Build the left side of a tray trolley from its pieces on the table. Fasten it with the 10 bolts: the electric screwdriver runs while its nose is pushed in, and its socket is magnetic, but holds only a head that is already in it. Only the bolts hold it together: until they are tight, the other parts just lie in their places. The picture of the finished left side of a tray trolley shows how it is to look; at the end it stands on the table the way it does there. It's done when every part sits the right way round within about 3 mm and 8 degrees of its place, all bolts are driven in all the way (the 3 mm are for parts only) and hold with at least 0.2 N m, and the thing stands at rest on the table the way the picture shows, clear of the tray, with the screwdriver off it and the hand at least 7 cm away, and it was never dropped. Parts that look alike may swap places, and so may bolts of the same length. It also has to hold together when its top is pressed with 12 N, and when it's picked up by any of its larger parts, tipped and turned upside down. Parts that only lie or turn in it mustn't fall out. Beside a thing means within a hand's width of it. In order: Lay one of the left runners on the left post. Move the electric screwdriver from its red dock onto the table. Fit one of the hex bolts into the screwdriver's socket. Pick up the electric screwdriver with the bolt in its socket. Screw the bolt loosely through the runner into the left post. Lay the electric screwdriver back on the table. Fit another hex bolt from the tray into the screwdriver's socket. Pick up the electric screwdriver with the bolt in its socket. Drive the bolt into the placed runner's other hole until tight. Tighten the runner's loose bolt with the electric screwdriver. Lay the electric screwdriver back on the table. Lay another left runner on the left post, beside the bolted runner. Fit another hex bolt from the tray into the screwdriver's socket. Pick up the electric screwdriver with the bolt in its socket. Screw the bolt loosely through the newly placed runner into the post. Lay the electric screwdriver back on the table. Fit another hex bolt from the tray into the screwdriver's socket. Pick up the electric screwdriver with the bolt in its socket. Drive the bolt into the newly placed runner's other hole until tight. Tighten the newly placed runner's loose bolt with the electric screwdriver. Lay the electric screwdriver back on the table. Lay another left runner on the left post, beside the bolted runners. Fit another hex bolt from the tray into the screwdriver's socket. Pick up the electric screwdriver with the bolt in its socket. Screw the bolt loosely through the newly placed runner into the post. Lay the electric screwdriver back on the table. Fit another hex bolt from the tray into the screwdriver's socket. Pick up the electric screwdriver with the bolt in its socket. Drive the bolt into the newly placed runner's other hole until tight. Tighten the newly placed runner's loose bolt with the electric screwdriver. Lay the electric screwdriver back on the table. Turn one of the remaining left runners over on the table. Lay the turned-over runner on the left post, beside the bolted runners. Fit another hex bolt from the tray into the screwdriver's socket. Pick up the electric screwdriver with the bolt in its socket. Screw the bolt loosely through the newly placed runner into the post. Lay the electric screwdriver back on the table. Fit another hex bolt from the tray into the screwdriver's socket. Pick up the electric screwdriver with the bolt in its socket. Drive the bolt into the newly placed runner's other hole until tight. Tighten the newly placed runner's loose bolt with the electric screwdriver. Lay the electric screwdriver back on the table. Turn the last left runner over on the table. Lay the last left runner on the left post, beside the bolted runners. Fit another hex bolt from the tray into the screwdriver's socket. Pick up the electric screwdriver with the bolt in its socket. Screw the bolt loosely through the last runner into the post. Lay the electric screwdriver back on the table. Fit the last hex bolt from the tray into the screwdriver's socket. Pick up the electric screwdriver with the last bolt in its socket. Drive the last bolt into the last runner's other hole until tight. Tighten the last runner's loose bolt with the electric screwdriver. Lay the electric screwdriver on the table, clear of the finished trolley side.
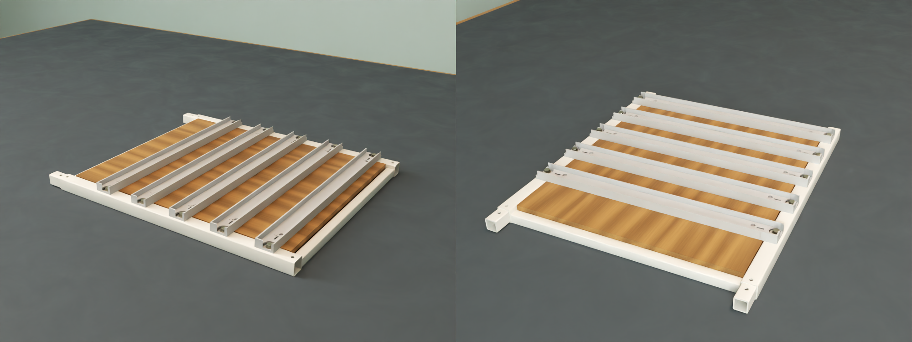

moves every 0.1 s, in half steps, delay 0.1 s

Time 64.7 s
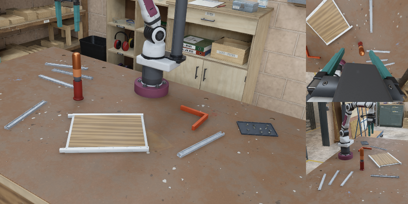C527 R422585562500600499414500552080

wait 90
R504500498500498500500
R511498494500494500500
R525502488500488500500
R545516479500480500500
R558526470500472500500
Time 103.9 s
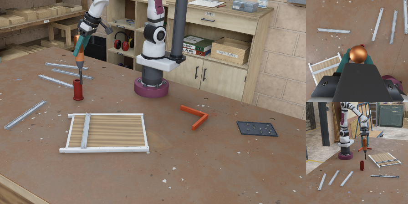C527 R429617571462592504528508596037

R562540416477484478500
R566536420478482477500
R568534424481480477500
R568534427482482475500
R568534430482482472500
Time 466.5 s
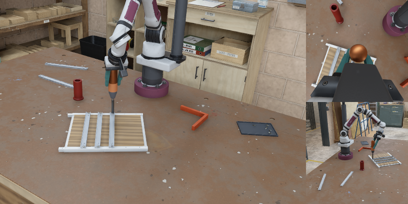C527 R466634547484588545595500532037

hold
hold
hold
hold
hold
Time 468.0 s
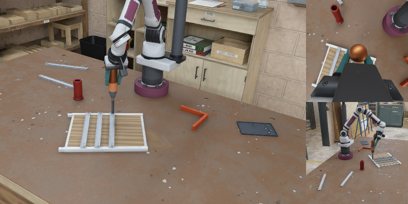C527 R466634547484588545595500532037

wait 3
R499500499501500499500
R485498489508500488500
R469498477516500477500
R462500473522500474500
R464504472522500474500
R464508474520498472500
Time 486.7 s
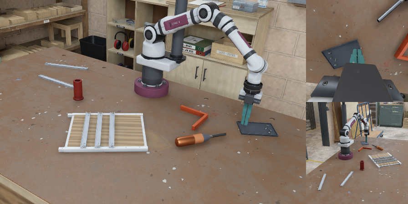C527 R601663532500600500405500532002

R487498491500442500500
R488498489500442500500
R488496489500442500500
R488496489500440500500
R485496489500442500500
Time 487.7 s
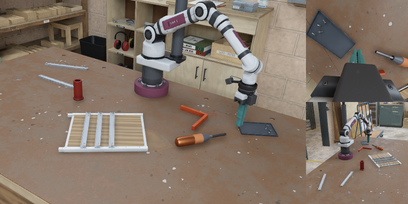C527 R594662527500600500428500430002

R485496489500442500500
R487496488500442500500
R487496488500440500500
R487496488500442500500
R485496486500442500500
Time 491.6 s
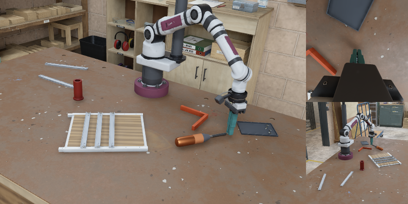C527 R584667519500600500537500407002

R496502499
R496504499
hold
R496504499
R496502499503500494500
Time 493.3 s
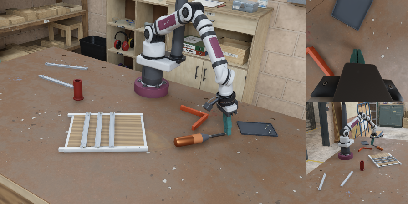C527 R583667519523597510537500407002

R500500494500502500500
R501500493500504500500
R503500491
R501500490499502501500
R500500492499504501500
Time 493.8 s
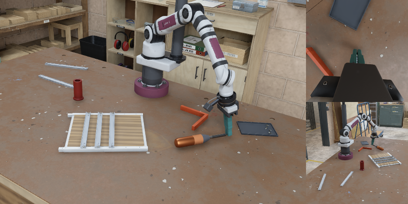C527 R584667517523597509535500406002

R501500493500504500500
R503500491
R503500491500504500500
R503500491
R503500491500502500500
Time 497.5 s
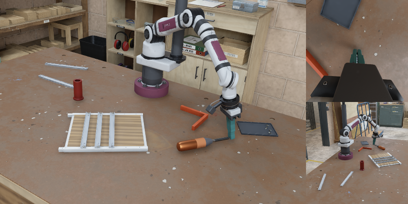C527 R585667512523597509537500407002

R496502507500496500500
R496500507
R496500507500498500500
R496500507500496500500
R496500507
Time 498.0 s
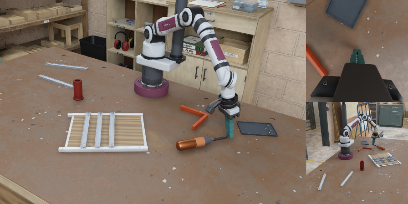C527 R584667514523597510540500408002

R496500507501498501500
R496502507
R496502507500496500500
R496500507
R495500509500496500500
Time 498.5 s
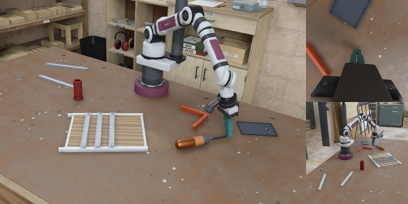C527 R583667516523597511543500409002

R496500507
R496500507500498500500
R496500507500496500500
R496500507
hold
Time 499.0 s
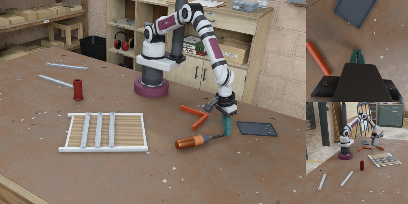C527 R582667518522597511545499411002

hold
hold
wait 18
R499502499500500500514
R499502499500500500509
hold
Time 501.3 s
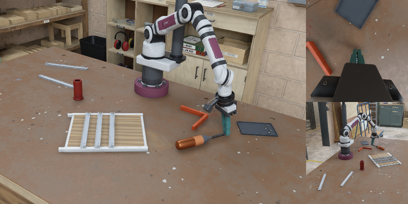C527 R582667519522597511545500411010

hold
hold
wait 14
R503498503
R510496507
R513484507503506500500
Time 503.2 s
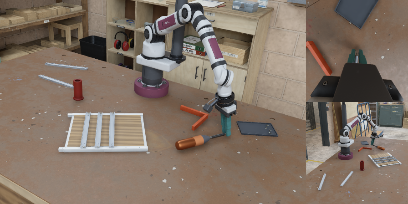C527 R582667519522597511545500411011

R507464504508520500500
R497452500515534498540
R483456498521546498540
R473466500525554499540
R468478505528556499540
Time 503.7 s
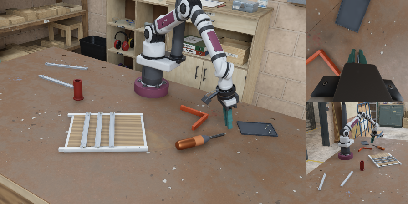C527 R581657519527595516518511402021

R465488508531554499532
R464494513531554502500
R465496514531554502500
R465496514531552502500
R466498513533552503500
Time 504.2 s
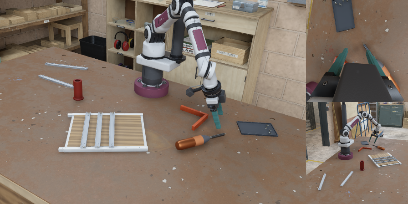C527 R572654522538589525469538413060

R466498513534552504500
R468498511537550504500
R469498507537550504500
R472498504538550506500
R473498500540548507500
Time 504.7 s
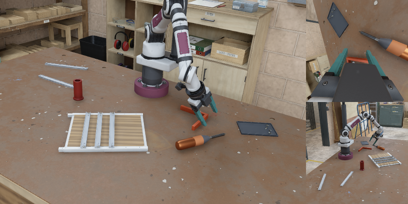C527 R563654524549581531434559454060

R476498491540546507500
R478498482540546507500
R482498478540546507500
R488496472541544506500
R490496466543542507500
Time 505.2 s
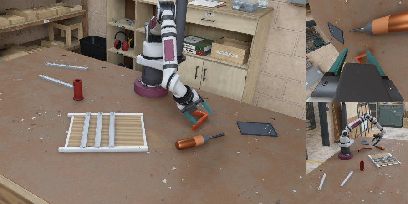C527 R557653520560571537421561510060

R493498463543542507500
R493500463543540507500
R492498462544538508500
R492498462544536508500
R489498462543536507500
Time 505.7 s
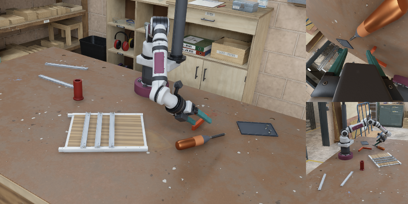C527 R555652510569560540430540560060

R486502462540534507500
R485506467540530507500
R483512474538528506500
R485520481531524505500
R488526489521516503500
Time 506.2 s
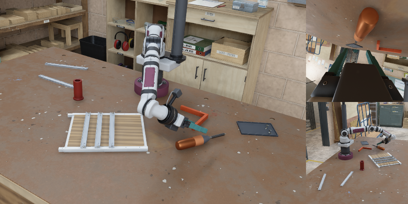C527 R551654502577549541450508586060

R494522495510508501500
R500514497503504500500
R501506499
R500502500500500500500
hold
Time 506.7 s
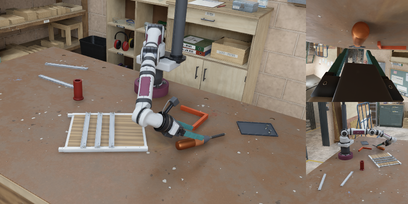C527 R550658501579547540455500589060

hold
hold
hold
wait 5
R500502500
R500510500
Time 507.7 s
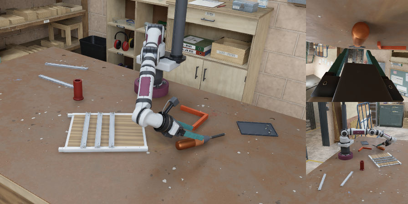C527 R550658501579547540455500589060

R500520500500500500490
R500530500
R499538501
R500536500
R499528499
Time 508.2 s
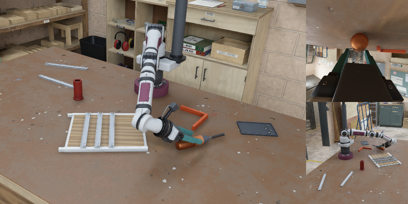C527 R549665502579547540454500589050

R499518499
R500510500
R500504500
hold
hold
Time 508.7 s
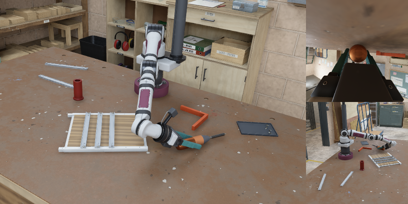C527 R549668501579547540455500589050

R500500500500500500460
R500500500500500500460
R500500500500500500460
R500500500500500500460
R500500500500500500490
R501500499500500500490
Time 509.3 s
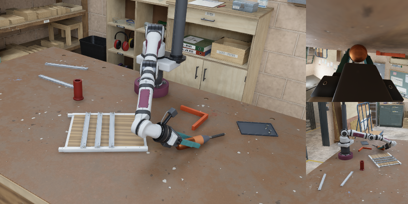C527 R549668501579547540454500589037

R501500499500500500490
hold
hold
hold
hold
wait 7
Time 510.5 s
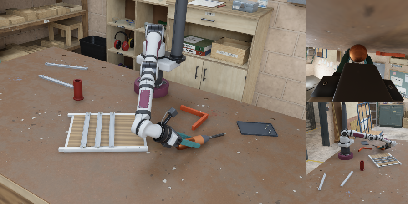C527 R549668501579547540454500589037

hold
hold
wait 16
R500498500
R500492500
R500480500
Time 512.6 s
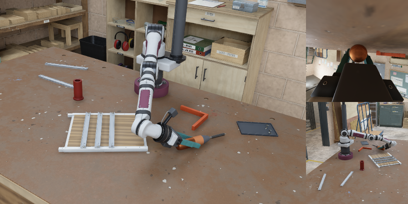C527 R549668501579547540454500589037

R499464499497500500500
R499450499493500499500
R497442500489498500500
R496434499484498499500
R493426496479498499500
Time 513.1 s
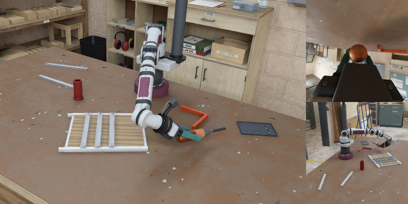C527 R549657501578550537454506589037

R487420491472496501500
R478418482465496503500
R468426473461494504500
R457442458455492507500
R450462445451490509500
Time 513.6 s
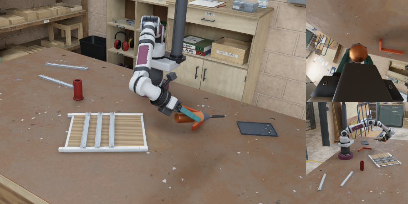C527 R543637496576562522451532581037

R444480437448488512500
R441494434448488515500
R438500434448486517500
R434500439450486522500
R429500447453484524500
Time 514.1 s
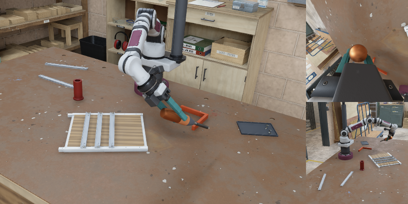C527 R528634479565576497436556552037

R421500459454482529500
R417498475459482530500
R418494489463482531500
R418492506466482534500
R423488518469482534500
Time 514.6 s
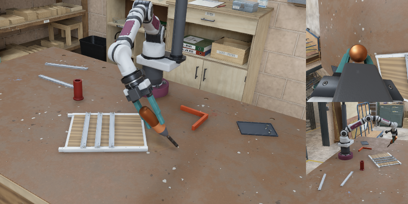C527 R507634472545586474415550519037

R425486528474482533500
R426484535479482535500
R426480538480480536500
R428476537483482536500
R430476531487484534500
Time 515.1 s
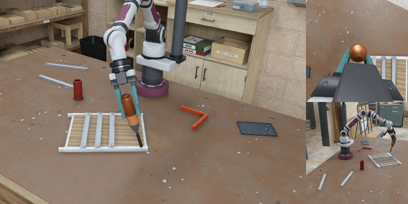C527 R487630480522588459402521494037

R440482523490486529500
R454494514494490521500
R469504507496494513500
R485508502499498507500
R496508502
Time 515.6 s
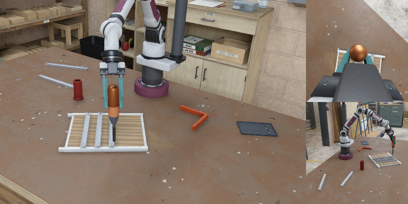C527 R474628485509588454401501484037

hold
hold
hold
hold
hold
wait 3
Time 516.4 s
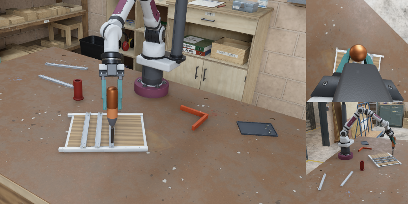C527 R474629485508588454401500484037

hold
hold
hold
hold
hold
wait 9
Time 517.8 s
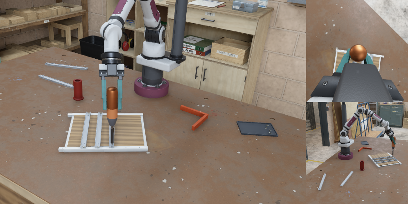C527 R474629485508588454401500484037

hold
hold
R500498500
R501502499
R500506497
R500506497
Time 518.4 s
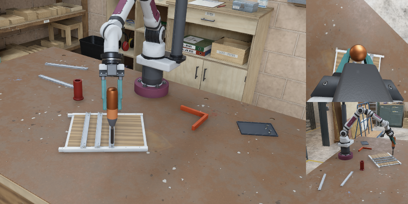C527 R474629484508588454401500484037

R500504500
R500504500
R500502500
R500502500
hold
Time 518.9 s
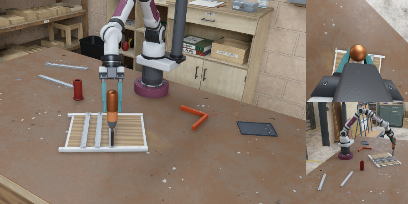C527 R474631484508588454401500484037

R501500501
R501500501
R500500500
R500502500
R500498500
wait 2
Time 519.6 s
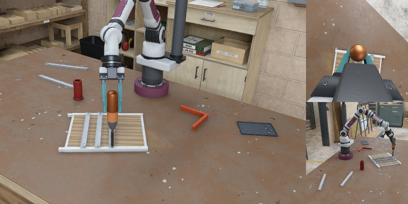C527 R474631484508588454401500484037

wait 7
R499500499
hold
R499502499
hold
R503502500
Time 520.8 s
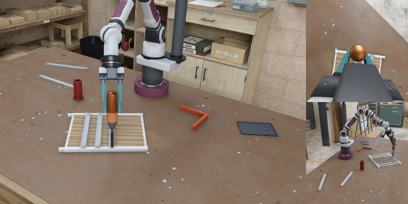C527 R474631484508588454401501484037

hold
R503502503
hold
R500502503
hold
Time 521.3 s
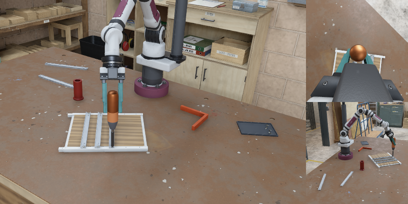C527 R475632484508588453401500484037

R497502503
hold
R497502500
R497502497
R497500497
